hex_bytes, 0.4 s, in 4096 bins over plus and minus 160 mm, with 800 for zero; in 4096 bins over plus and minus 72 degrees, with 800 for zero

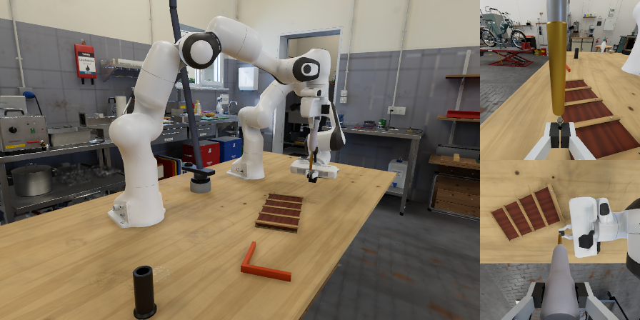R 304 120 1138, 1 100 -1, 59 0 81, 34. L 308 338 1147, -44 14 -89, -90 0 45, 2. Camera 464, 1 23 97, 100 -2 0

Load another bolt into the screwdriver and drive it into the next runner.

813802894800800800B18800800800800800800FFF
